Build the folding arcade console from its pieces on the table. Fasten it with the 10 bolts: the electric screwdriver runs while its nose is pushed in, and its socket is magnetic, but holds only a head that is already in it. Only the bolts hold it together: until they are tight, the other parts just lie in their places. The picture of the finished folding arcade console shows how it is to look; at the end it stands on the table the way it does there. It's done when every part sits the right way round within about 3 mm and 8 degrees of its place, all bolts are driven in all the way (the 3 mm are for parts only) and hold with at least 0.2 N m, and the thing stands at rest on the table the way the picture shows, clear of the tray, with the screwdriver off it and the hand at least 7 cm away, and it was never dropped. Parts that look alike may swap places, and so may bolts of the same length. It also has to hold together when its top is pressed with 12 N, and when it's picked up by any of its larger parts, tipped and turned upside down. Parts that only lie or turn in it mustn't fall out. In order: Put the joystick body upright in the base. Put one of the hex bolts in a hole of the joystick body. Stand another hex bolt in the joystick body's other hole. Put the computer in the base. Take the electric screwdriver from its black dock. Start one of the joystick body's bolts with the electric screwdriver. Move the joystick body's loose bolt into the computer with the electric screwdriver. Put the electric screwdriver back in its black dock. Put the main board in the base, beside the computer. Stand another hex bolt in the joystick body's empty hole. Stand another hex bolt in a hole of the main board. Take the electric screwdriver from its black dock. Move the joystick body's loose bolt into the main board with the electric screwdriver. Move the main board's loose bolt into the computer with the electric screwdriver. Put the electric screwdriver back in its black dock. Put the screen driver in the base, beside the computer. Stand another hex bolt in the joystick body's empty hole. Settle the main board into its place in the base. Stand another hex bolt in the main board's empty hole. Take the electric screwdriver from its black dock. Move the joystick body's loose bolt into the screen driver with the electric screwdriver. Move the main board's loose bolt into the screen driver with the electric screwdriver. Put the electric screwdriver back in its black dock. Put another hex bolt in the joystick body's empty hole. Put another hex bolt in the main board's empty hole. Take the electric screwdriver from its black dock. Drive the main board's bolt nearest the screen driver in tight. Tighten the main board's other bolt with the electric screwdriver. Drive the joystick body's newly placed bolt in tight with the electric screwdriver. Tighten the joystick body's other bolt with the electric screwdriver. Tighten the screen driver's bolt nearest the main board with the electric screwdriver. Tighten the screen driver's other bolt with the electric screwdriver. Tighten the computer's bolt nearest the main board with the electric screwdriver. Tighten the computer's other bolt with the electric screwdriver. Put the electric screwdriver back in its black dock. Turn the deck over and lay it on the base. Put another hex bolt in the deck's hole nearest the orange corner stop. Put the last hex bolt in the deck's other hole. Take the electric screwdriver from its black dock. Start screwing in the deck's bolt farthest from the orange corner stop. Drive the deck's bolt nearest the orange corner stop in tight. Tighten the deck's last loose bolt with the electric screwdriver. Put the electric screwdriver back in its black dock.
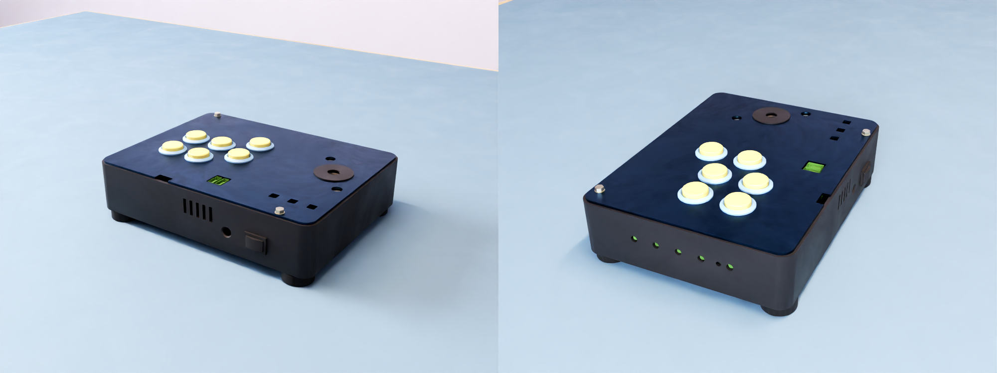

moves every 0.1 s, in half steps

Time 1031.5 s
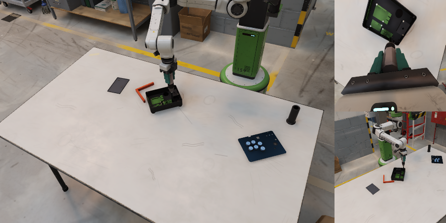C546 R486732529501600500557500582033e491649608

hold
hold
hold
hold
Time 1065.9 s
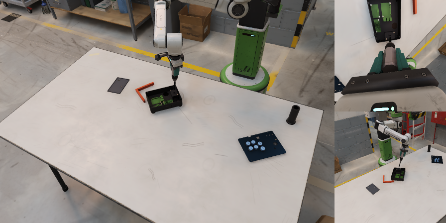C546 R492722536494597524470475592033e492637598

R480482539481560507500
R477484539481560507500
R477484539483560506500
R477484539484558504500
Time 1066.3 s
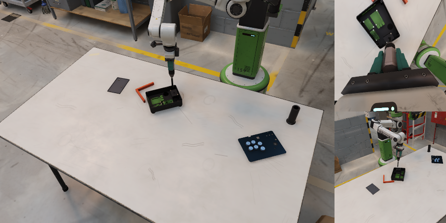C546 R487719545497599512515488598033e495636614

R479486533485554501500
R484488526487546500500
R488492520489536501500
R490494516493528499500
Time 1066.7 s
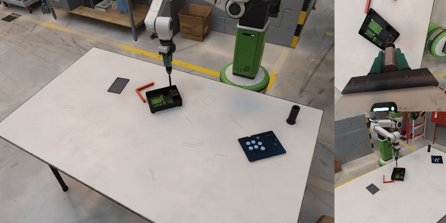C546 R484717550499600503545497589033e500636625

R493496513495522498500
R494498510496518500500
R496502509496514500500
R499504507497510499500
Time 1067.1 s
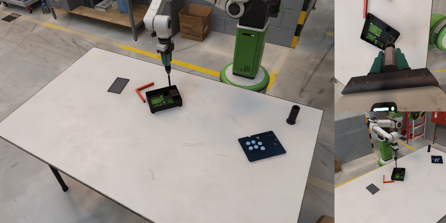C546 R483718552500600500556500583033e501636629

R500502504
hold
hold
hold
hold
hold
hold
hold
R500498500
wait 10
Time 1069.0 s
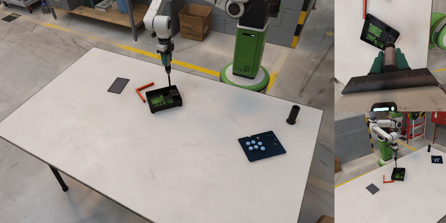C546 R482718552500600500557500582033e501637630

R500504500
R503514501
R503524501
R501532502
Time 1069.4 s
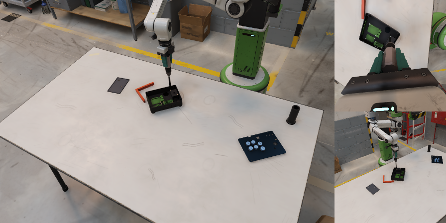C546 R483722552500600500557500582033e501638629

R500530500
R500520500
R500510500
R501504502
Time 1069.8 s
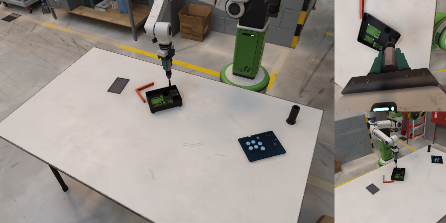C546 R483727553500600500557500582033e500641629

hold
R500498500
R500500500
hold
hold
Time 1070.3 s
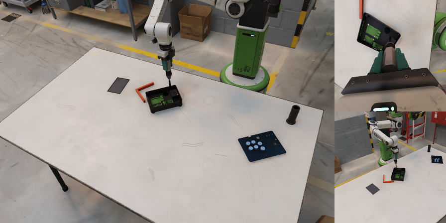C546 R483728553500600500557500582033e500642629

R502500499
hold
R501500502
hold
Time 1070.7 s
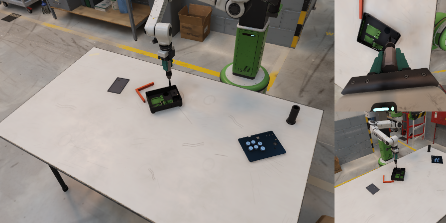C546 R483728553500600500557500582033e500642629

hold
R500500500
hold
hold
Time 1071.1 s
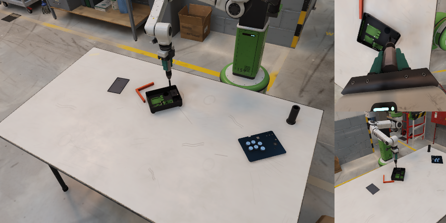C546 R483728553500600500557500582033e500642629

hold
hold
R500504500
R500510500
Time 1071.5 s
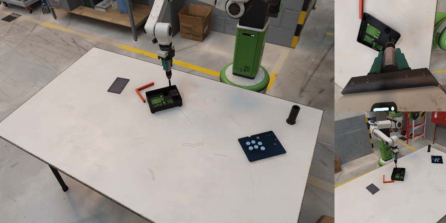C546 R483728553500600500557500582033e500642629

R502514499
R502516499
R500518500
R500526500
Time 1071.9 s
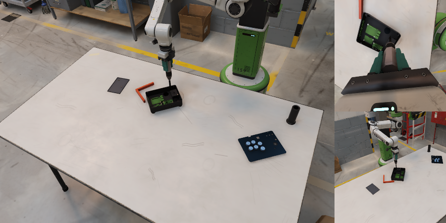C546 R483729552500600500557500582033e499643628

R500528500
hold
R501528502
hold
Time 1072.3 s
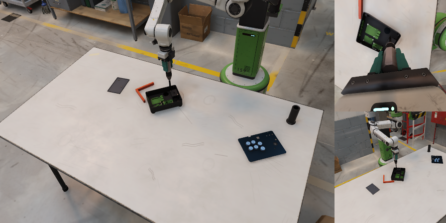C546 R483729552500600501557499582033e499643628

hold
hold
hold
hold
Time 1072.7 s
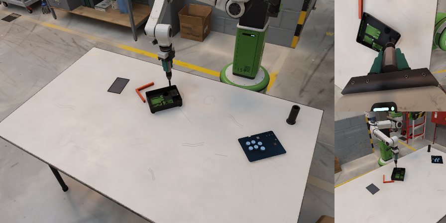C546 R483729552500600500557500582033e499643628

hold
hold
hold
hold
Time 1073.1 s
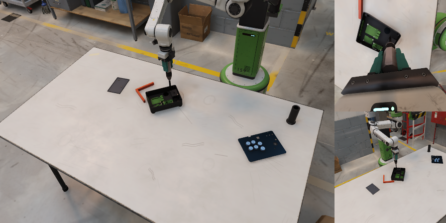C546 R483729552500600500557500582033e499643628

hold
hold
hold
hold
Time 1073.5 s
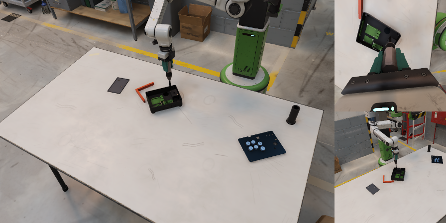C546 R483730552500600500557500582033e499643628

hold
hold
hold
hold
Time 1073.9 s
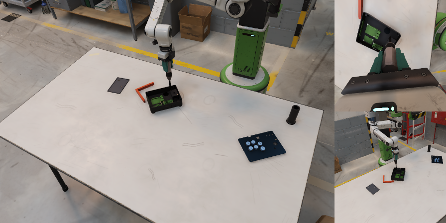C546 R483730552500600500557500582033e499643628

hold
hold
hold
hold
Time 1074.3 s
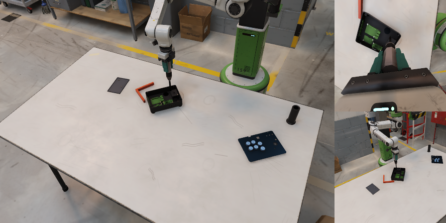C546 R483730552500600500556500583033e499643628

hold
hold
hold
hold
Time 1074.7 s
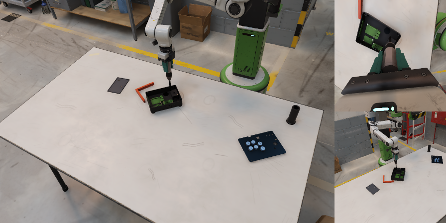C546 R483730552500600500557500582033e499643628

R498520501
hold
hold
R501520502
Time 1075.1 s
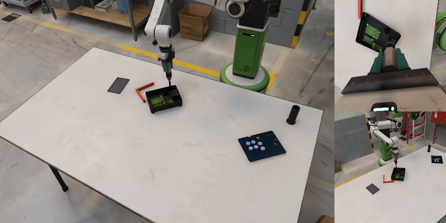C546 R483730552501600500557499582033e499644628

hold
hold
hold
hold
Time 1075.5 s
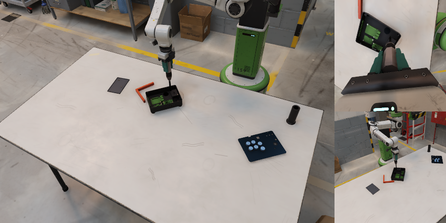C546 R483730552500600500557500582033e499644628

hold
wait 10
R498512501
R498506501
R500500500
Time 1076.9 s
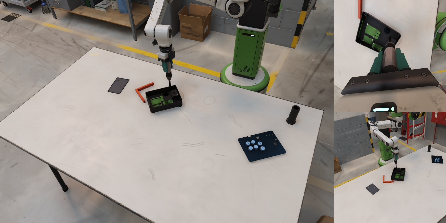C546 R483730552501600500557500582033e499644628

R501494502
R496496506496500497500
R489500510495500494500
R481500516490500489500
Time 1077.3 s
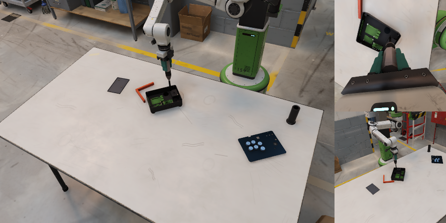C546 R481729554504600497556500583033e500644631

R475502522487500484500
R469506527483500480500
R466508531482500478500
R464512532481500476500
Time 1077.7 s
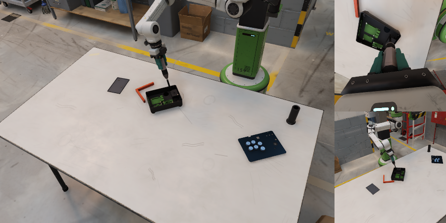C546 R474731560520596483557502582033e503654638

R466514531482500478500
R472512525485500483500
R480510519489502488500
R488506511496500493500
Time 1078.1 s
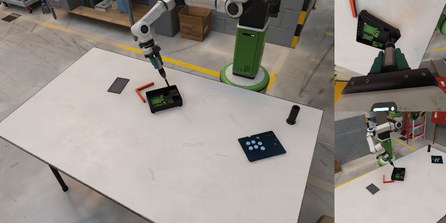C546 R469733564533590472558504582033e505664641

R495500503
R498494501
R497492504
R497488504
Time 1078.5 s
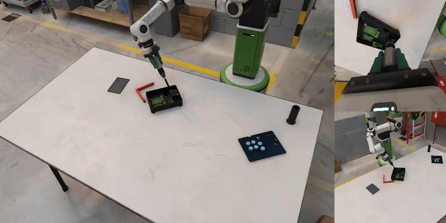C546 R468733565533591474557503582033e504664640

R496484502
R496476497
R498468487502500504500
R498470470506500508500
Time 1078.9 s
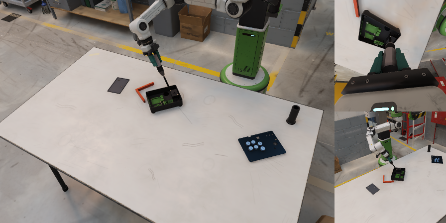C546 R468727563531592475557503582033e504661640

R498474452511500512500
R499478431514500520500
R498476416520500526500e467452431
R500476412522500525500
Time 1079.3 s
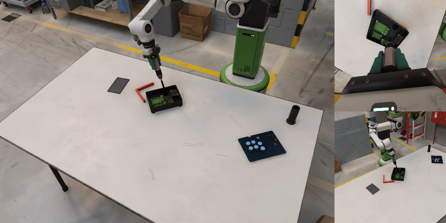C546 R467723548516598487557502582033e498652629

R501478414519500524500
R501484428515502521500
R501492444513502516500
R500500464508500512500
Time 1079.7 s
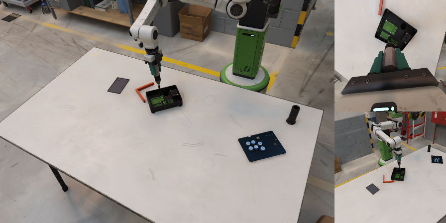C546 R468721533502600498557500582033e493643612

R501506479
R501506493501500502500
hold
hold
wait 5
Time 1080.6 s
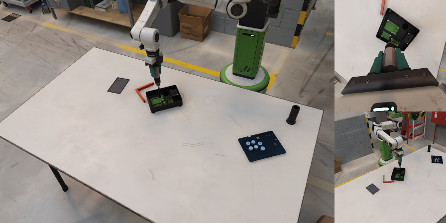C546 R468722532501600499557500582033e492643608

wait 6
R500498500501500502500
hold
hold
hold
hold
hold
R500498500
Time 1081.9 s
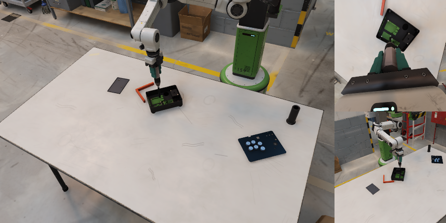C546 R468722532500600499557500582033e492643608

R503514501
R503532501
R503544501
R501546502
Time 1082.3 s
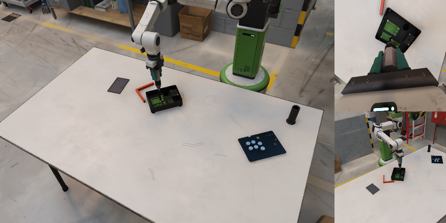C546 R468729532500600499557501582033e492646608

R502536504
R501522502
R500510500
R500504500
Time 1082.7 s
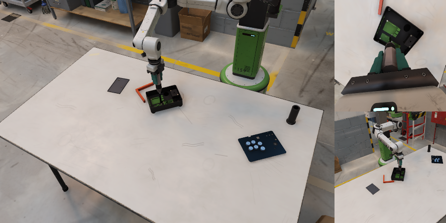C546 R468735532500600499557501582033e491650607

hold
R502498499
R502498499
R502498499
hold
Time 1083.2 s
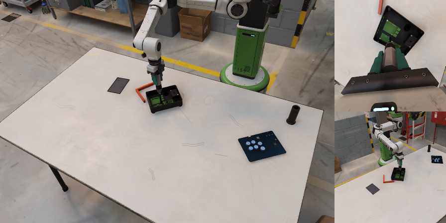C546 R468735532500600500557501582033e491650607

R500500500
hold
R500502500
hold
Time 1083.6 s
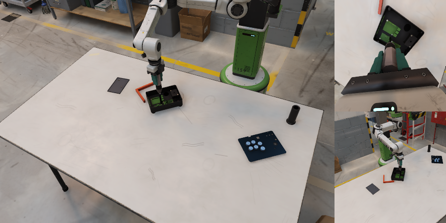C546 R468736532500600500557500582033e491650607

hold
hold
hold
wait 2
R501502502
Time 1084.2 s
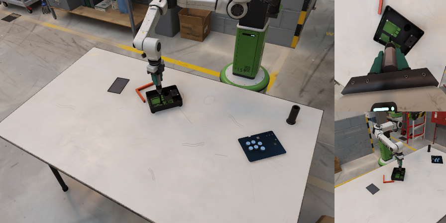C546 R468736532500600500557500582033e491650607

R501508502
R501512502
R500514500
R500516500
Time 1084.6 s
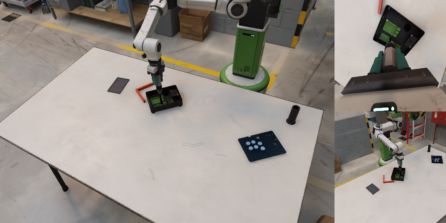C546 R468737532500600499557500582033e491651607

R500522500
R500520500
R499524503500500500500
R499524503
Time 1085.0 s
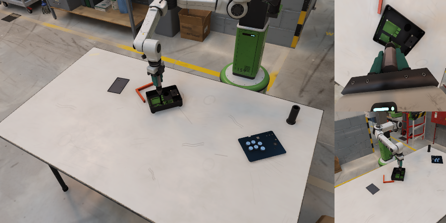C546 R468737532500600500557500582033e491651606

hold
R501524502
hold
hold
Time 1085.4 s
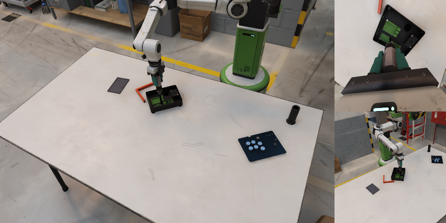C546 R468737532500600500557500582033e491651606

hold
hold
hold
hold
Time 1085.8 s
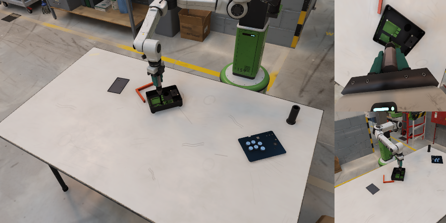C546 R468738532500600500557500582033e491651606

hold
hold
hold
hold
